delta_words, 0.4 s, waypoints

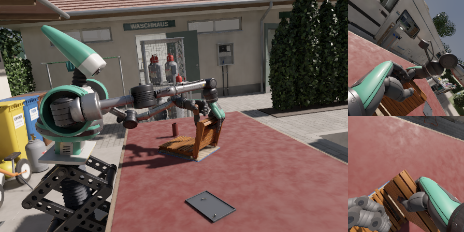R 158 337 1158, -43 86 26, 82 50 -28, 0, tips 30 41 122, 21 52 124, 4 46 125, -11 41 119, -27 84 110. L 115 251 1210, 7 15 -99, -100 -5 -7, 28, tips 17 -24 125, 21 -67 125, 4 -67 125, -12 -68 121, -28 -70 110. Base. Camera 481, -2 22 97, 100 9 0

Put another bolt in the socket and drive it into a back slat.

R right 1 down 1 away 2 tipright 1t493539476i498477488m501489493r500500500l500501500 L right 1 down 2 near 1 tipnear 1 tipleft 1 close 2t498498500i500500500m500500500l501499500 B500500500
